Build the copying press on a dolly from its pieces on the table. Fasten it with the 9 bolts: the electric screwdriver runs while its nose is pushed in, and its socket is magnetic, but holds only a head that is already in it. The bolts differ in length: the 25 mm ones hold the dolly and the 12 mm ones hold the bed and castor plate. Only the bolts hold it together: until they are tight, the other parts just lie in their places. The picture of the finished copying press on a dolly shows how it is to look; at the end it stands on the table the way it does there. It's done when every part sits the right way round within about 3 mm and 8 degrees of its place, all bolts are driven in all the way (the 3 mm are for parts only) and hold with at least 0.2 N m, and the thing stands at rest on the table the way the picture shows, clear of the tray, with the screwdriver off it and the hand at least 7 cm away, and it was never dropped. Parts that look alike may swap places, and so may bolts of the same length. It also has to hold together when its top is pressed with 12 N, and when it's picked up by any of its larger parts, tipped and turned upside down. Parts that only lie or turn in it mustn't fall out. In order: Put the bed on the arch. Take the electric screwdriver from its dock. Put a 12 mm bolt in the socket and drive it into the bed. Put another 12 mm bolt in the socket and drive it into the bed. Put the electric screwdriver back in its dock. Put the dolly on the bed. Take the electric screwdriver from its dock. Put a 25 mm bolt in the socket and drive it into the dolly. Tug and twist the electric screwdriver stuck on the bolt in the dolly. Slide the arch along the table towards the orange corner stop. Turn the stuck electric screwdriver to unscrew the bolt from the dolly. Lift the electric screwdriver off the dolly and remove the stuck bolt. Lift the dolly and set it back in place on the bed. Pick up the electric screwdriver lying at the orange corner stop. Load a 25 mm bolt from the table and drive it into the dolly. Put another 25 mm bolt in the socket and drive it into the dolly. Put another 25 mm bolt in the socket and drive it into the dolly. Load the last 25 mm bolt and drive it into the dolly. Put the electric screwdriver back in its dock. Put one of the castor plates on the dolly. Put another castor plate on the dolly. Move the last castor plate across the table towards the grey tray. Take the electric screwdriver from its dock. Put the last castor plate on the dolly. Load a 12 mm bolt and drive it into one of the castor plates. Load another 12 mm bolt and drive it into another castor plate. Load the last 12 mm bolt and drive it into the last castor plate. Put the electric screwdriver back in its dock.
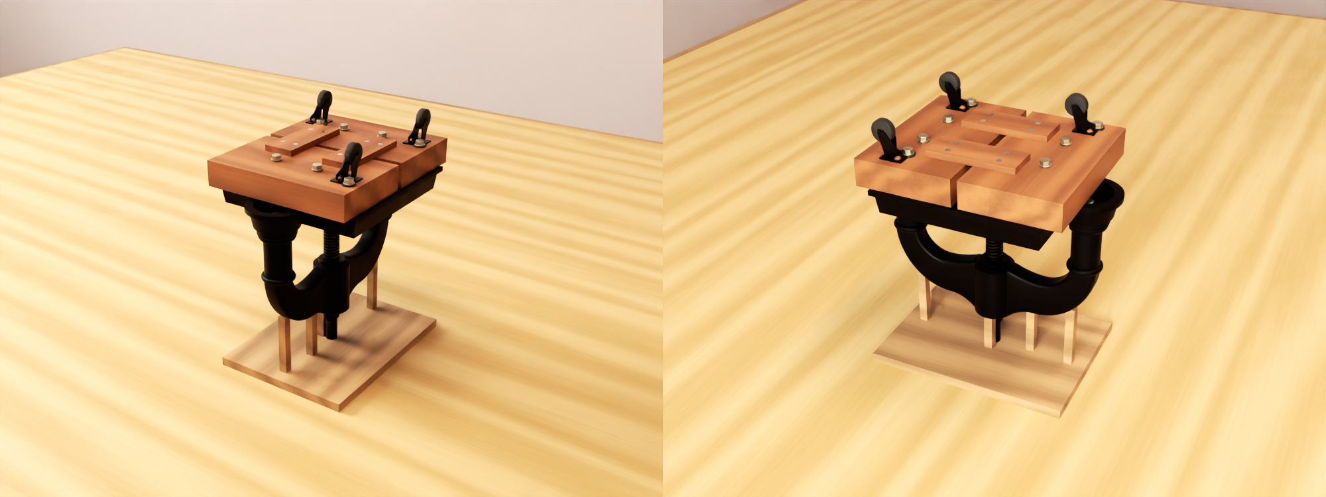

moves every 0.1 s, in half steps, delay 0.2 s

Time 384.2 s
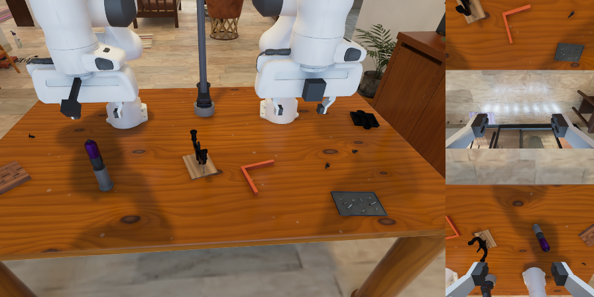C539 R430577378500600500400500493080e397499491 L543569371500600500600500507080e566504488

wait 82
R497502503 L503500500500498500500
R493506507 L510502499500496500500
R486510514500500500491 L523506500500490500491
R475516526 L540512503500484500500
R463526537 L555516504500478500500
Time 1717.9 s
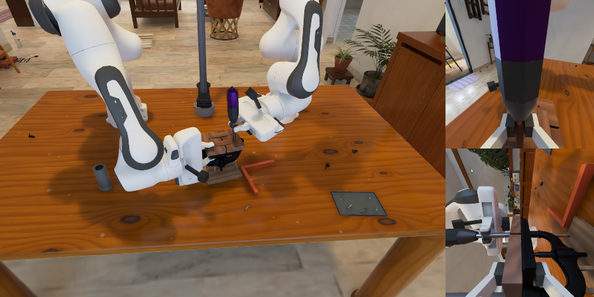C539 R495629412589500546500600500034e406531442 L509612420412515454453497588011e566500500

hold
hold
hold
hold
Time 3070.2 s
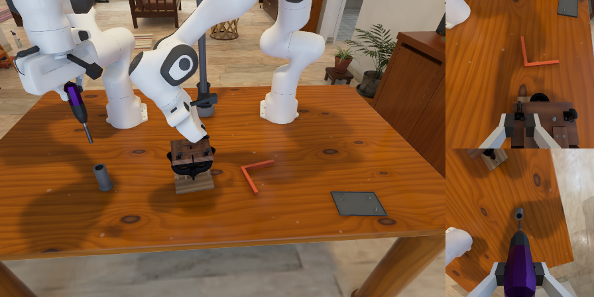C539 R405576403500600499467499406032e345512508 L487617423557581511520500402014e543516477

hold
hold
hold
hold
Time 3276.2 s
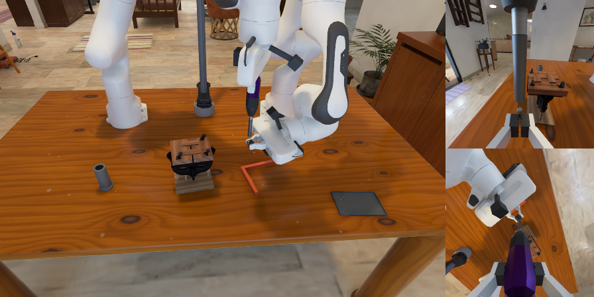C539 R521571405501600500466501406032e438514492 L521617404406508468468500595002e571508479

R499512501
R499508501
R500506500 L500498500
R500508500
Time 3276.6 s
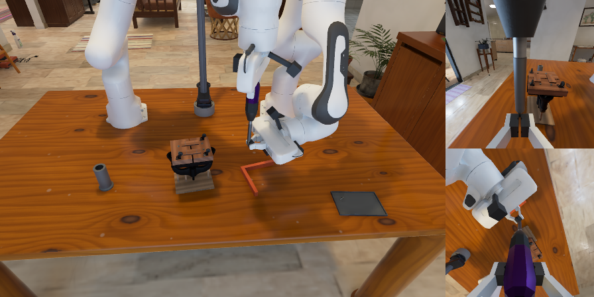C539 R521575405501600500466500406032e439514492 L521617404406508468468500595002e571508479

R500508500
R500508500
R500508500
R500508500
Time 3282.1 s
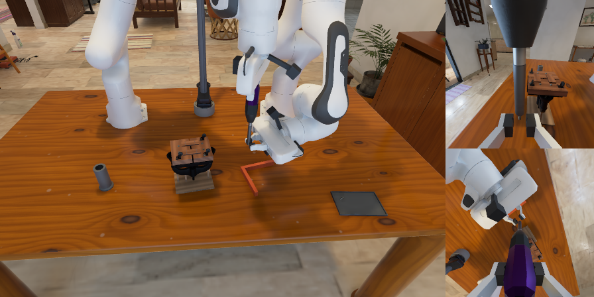C539 R521576404501600500466500406032e439514492 L521617404406508468468500595015e571508479

R483474506e475482500 L524506507496500496495
R466468512 L530508507490502490500
R451468519501500499500 L533512507486502486500
R434474527503500497500 L533510504480504483500
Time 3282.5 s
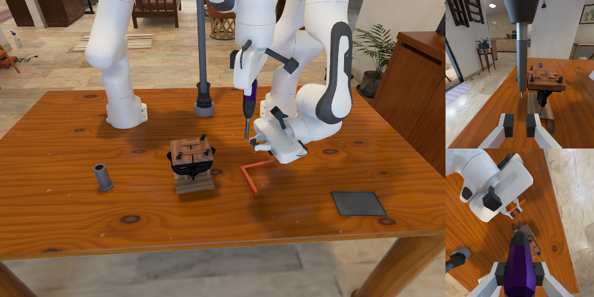C539 R519572405501600500466500406032e437513492 L525618406406510468468503595015e572508479

R420482530503500497500 L533510501477504478500
R411498533503500497500 L530510498476506476500
R411512533504500496500 L527510501476508476500
R417524533e381484481 L527510501474508475500
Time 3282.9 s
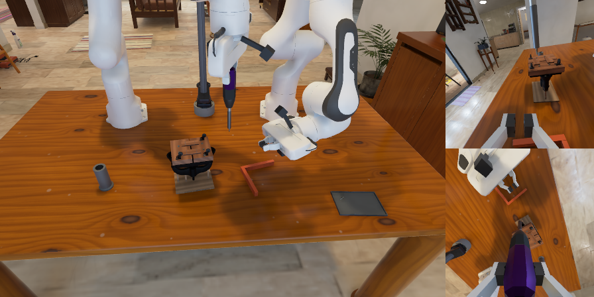C539 R504567411503600500466502406032e420503495 L532620406407518468473523593010e573507481

R427530532504500499500 L527510498474508475500
R442534524504500499500 L527510496474508475500
R455536514 L525510494476510473500
R473530510 L525508494477510475500
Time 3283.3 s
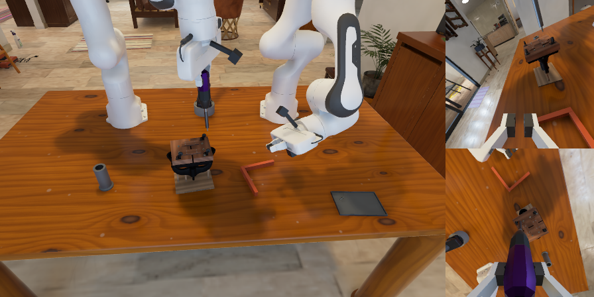C539 R487573418505600502466504406032e394499491 L538623406409529470485545588010e574506483

R487524504501500499500 L527508496476512476500
R496518501 L530508496476512476500
R500514500 L530510493477512475500
R503510500 L528510494479514476500
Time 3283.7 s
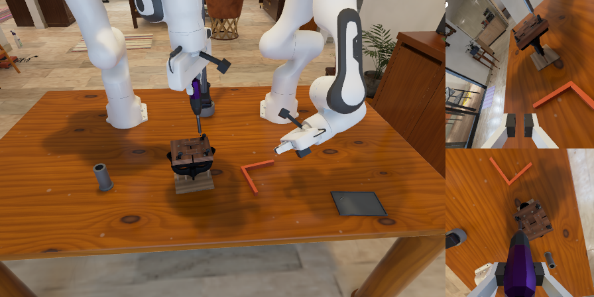C539 R481581420506600504466506406032e387499490 L545625405414541471504564577010e574505485

R500508500 L527510496479516476500
R500508500 L527510496479516476500
R501508501 L525510494479516476500
R501508501 L527510493479518476500
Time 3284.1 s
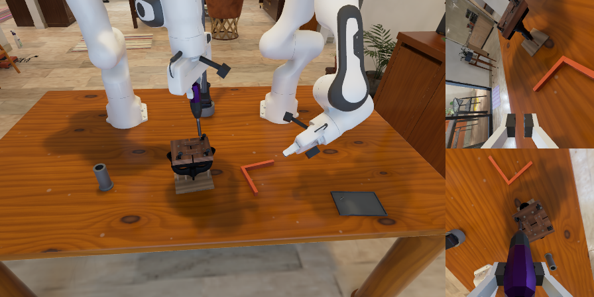C539 R482583419506600504466506406032e388499490 L550627404418550473523572565010e574505485

R500506500 L528508491479518476500
R500504500 L528510491480518477500
L527510493481520476500
L527512493481522476500
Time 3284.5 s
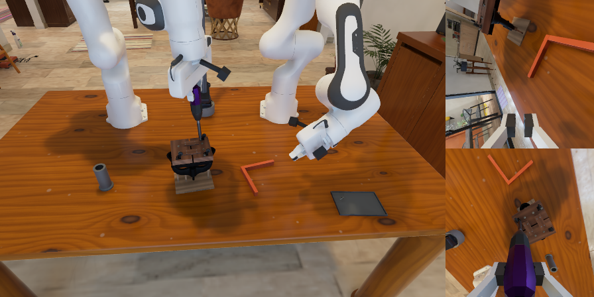C539 R482585420506600504467506406032e389499490 L556629402424560474544576548010e574505485

L525510491481522479500
L525510491483522477500
L527510493483522477500
L525512494483522477500
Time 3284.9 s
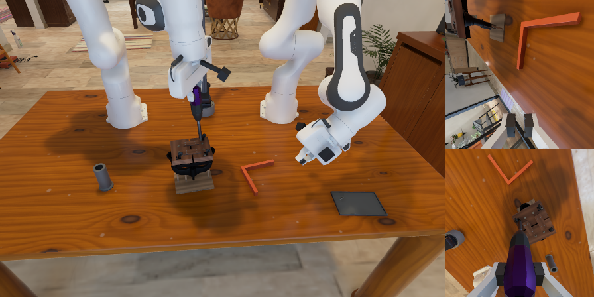C539 R482585420506600504467506406032e389499490 L562631401431569477563573528010e574505484

L527514496484524479500
L527512493484524479500
L528512491484524479500
L527510490487526479500
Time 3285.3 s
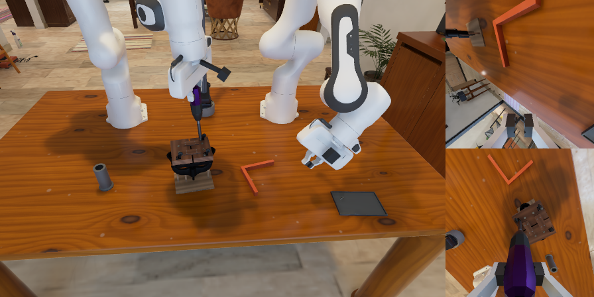C539 R482585420506600504466506406032e389499490 L568634399439577480577563507010e574506483

L525512491487526479500
L525512491487526479500
L524512493489528480500
L525512491489528480500
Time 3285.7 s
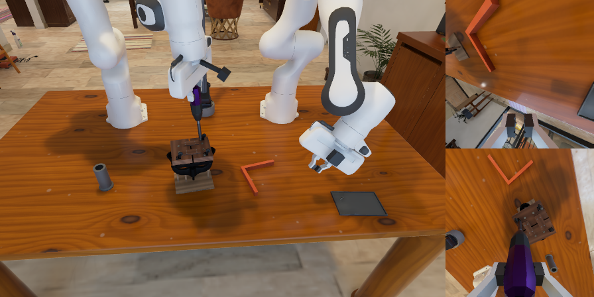C539 R482585420506600504466506406032e389499490 L575636397449584483586548481010e574507480

L527514493490528479500e493506487
L525512494491528480500
L524512493491530480500
L525512491493530482500
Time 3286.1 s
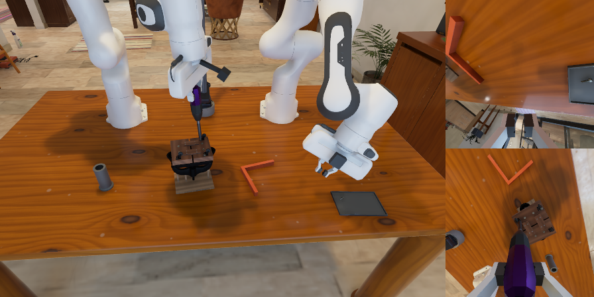C539 R482585420506600504466506406032e389499490 L579639396458590486586534461010e574508478

L524514490493530482500
L524514493493530482500
L524516493496530482500
L525514491496530482500
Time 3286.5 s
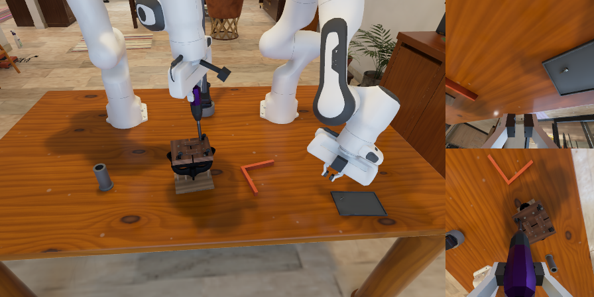C539 R482585420506600504466506406032e389499490 L585642394468594490578520440010e574510476

L524516493496532482500
L523516491497532483500
L523518491498532484500
L521518493498532484500
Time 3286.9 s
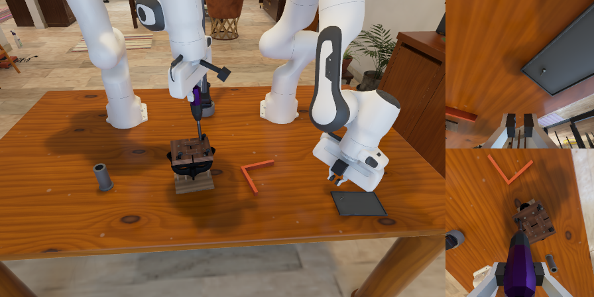C539 R482585420506600504466506406032e389499490 L590645392478597493563508423010e573512472

L520518494500532483500
L518520496500532483500
L517520494501530484500
L513524496501528487500e487518479
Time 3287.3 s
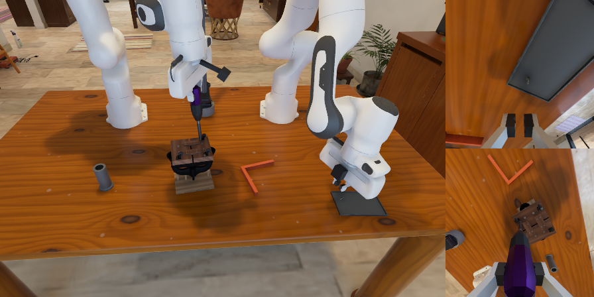C539 R482585420506600504466506406032e389499490 L595649391490599497540501408010e572516468

L510526496501524487500
L507526499501518490500
L504522499501512493500
L504516499500506497500
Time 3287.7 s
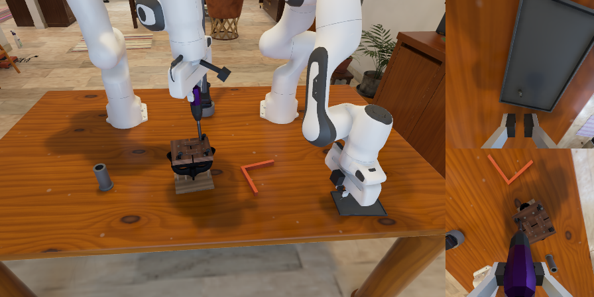C539 R482585420506600504467506406032e389499490 L598655390499600500522500402010e570520463

R500500500 L503512500
L501506501500500500500
hold
L499500499
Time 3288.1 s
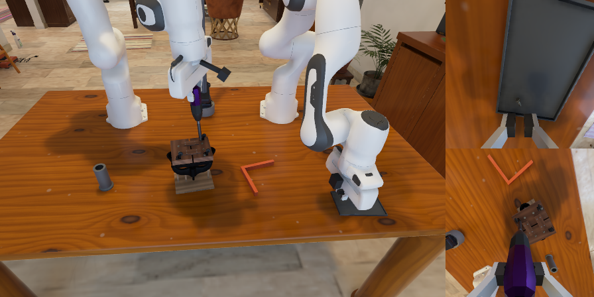C539 R482585420506600504466506406032e389499490 L598657390500600500519500402010e570521462

hold
L500500500
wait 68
L500502500500500500503
R500502500 L500508500
R500504500 L500512500500500500496
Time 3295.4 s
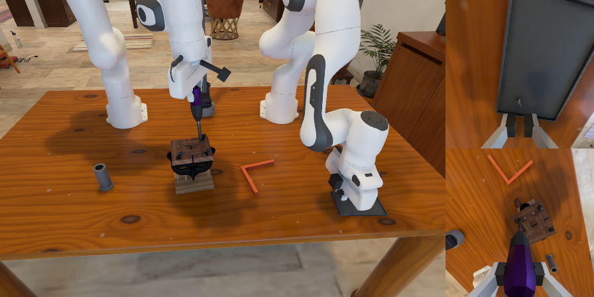C539 R482585420506600504466506406032e389499490 L598657390500600500519500402010e570522461

L500514500
R499500499 L500514500
L500512500
L500508500
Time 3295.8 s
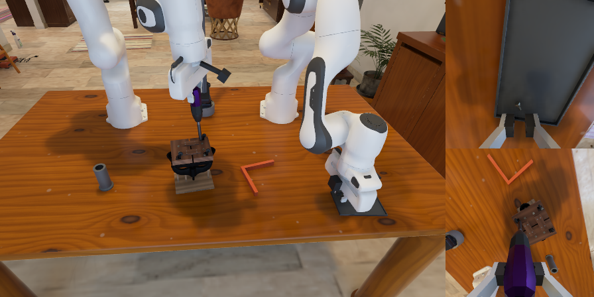C539 R482586420506600504466506406032e389499490 L598660390500600500519500402008e570523460

R501498499
L501504501
R503498500499500501500
R501498501
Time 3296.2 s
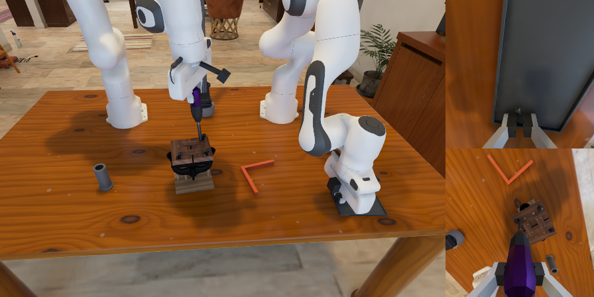C539 R482586419507600504466506406032e389499490 L598661390500600500519500402008e571524459

R499498501
hold
R499498499
R500500497
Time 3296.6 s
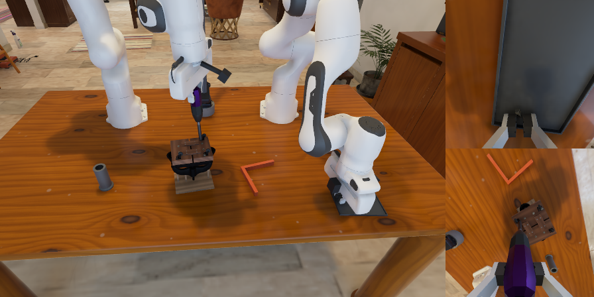C539 R482586420506600503467505406032e389499490 L598662390500600500519500402008e571524459

R501504499
R500506500
R500510500
hold
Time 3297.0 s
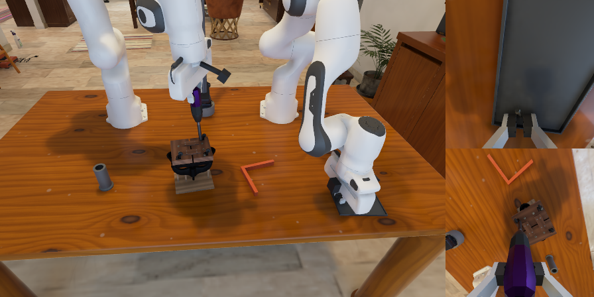C539 R482586419506600504466506406032e390499490 L598662390500600500519500402008e571524459

R500508500
hold
hold
hold
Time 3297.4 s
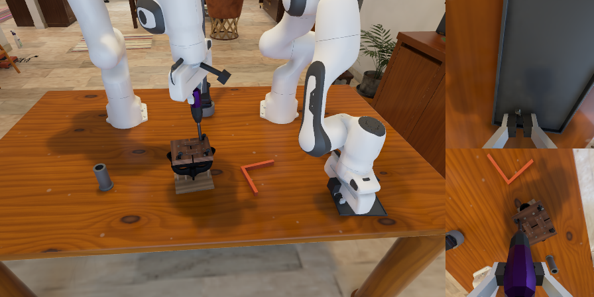C539 R482587419506600504466506406032e390499490 L598662390500600500519500402008e571524459

hold
hold
hold
R499504499
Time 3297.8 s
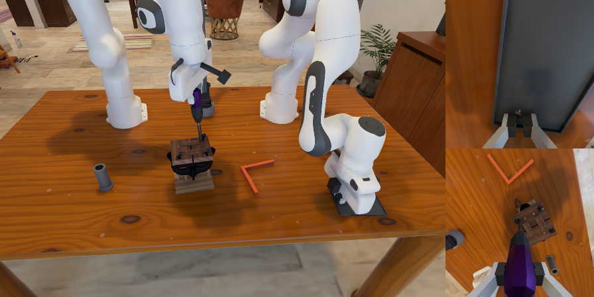C539 R482587419507600504467506406032e390499490 L598662390500600500519500402008e571524459

R500500500
R500498500
hold
hold
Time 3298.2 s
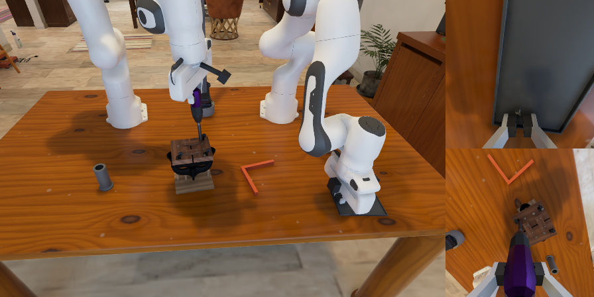C539 R482586419507600504466506406032e390499490 L598662390500600500519500402008e571524459

hold
hold
hold
hold
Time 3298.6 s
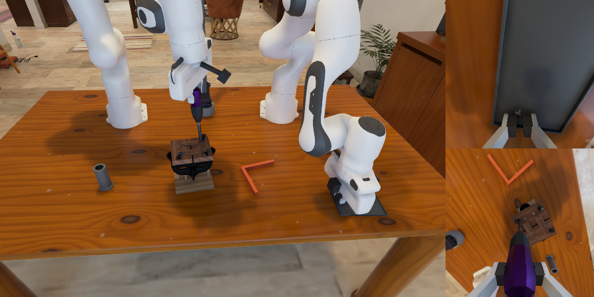C539 R482586420506600504466506406032e390499490 L598662390500600500519500402008e571524459

hold
hold
hold
hold
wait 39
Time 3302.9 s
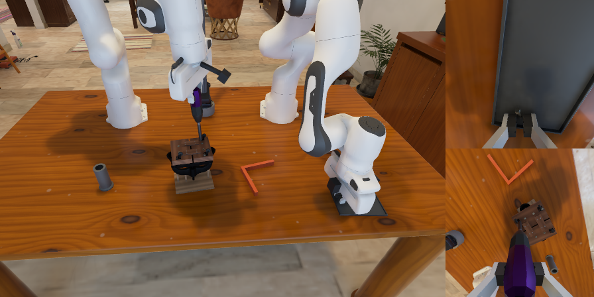C539 R482586420506600504466506406032e390499490 L598662390500600500519500402008e571524459

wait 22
R499502499 L500500500500500500497
R499506499
R499510499 L500500500500500500497
R500510500 L500500500500500500497
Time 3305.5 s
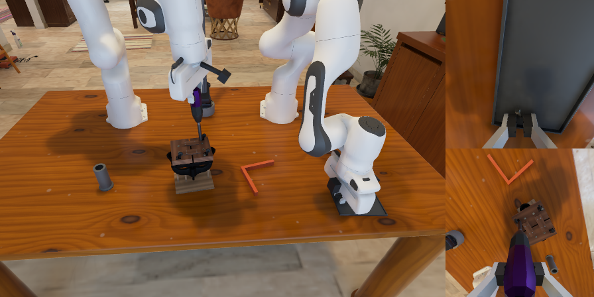C539 R482586419507600504467506406032e390499490 L598662390500600500519500402008e571524459

R500508500
hold
hold
hold
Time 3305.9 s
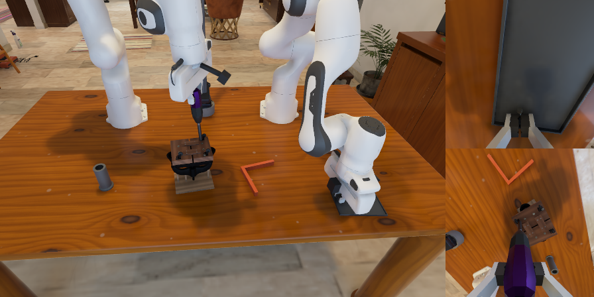C539 R482587420507600504467506406032e390499490 L598662390500600500519500402002e571524459

hold
R499508499 L500496500
L500490500
L499480499
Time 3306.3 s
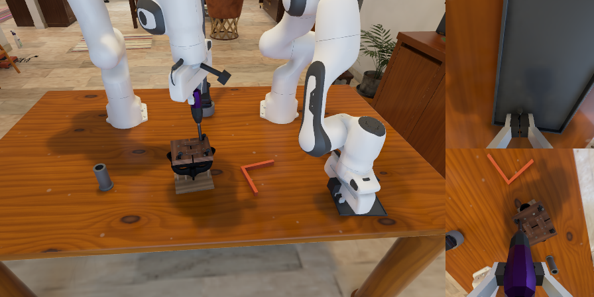C539 R482587420507600504467506406032e390499490 L598662390500600500519500402002e571524459

L500478500
L500482500
L499490501
hold
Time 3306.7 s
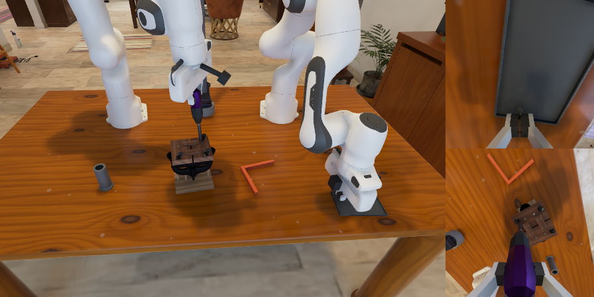C539 R482587419507600504467506406032e390499490 L598658390500600500519500402002e570522461

hold
hold
hold
R497506500
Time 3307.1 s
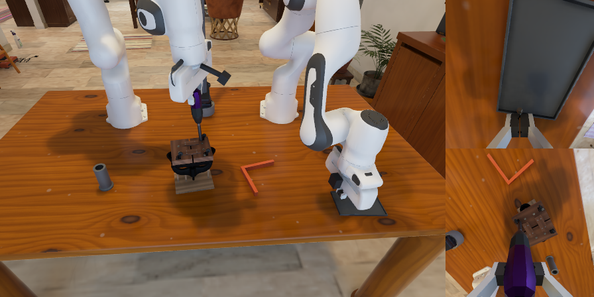C539 R482587419507600504467506406032e390499490 L598657390500600500519500402002e570521462

hold
hold
hold
R500506500
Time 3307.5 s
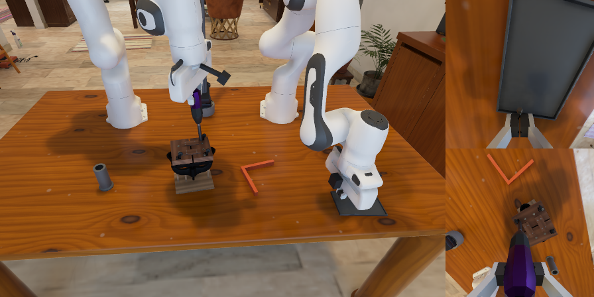C539 R482587420507600504467506406032e390499490 L598657390500600500519500402002e570521462

hold
hold
hold
hold
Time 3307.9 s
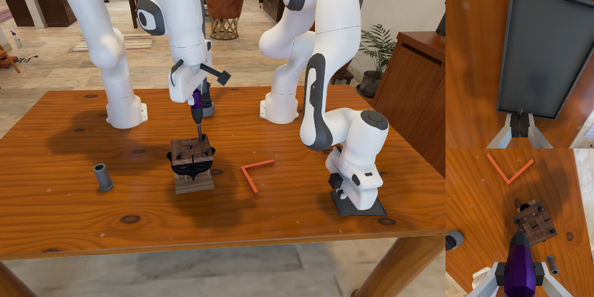C539 R482587420507600504467506406032e390499490 L598657390500600500519500402002e570521462

hold
hold
hold
hold
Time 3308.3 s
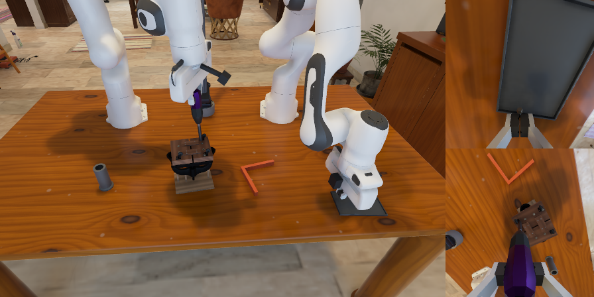C539 R482587420507600504467506406032e390499490 L598657390500600500519500402002e570521462

hold
hold
hold
hold
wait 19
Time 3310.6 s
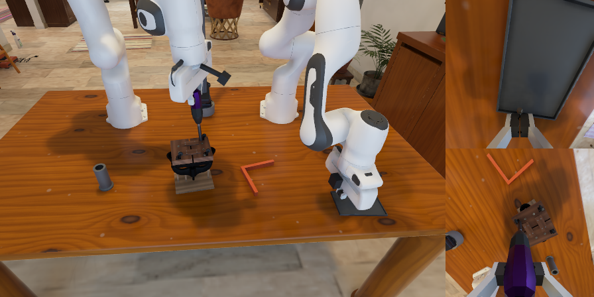C539 R482587420507600504467506406032e390499490 L598657390500600500519500402002e570521462

hold
hold
hold
hold
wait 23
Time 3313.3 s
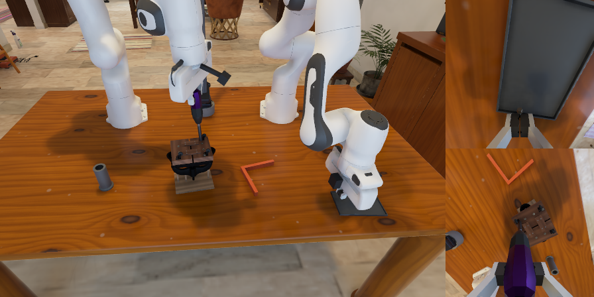C539 R482587420507600504467506406032e390499490 L598657390500600500519500402002e570521462

hold
hold
hold
hold
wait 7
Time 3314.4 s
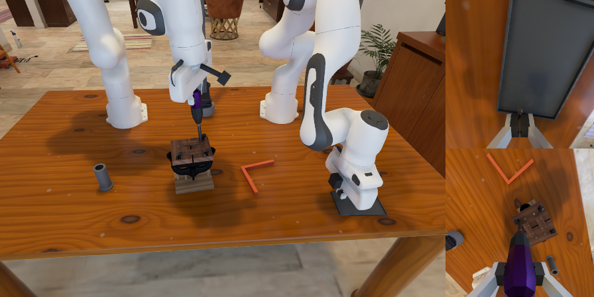C539 R482587420507600504467506406032e390499490 L598657390500600500519500402002e570521462

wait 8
R499502499 L500496500
R499498499 L500492500501496501500
R499492499 L497484500501492504500
R497488497 L494480500504486507500
R497484497e497498506 L490476501504480510500
